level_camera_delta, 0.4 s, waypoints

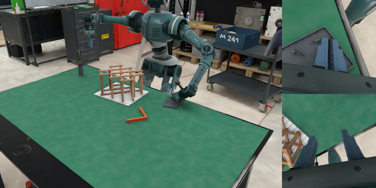R -394 520 1908, -1 100 0, -49 0 87, 46. L 236 803 1565, -38 58 72, 89 0 46, 6. Base. Camera 821, 0 44 90, 100 -1 0

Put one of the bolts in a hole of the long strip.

R500500500 L488472502500500499494 B500500500
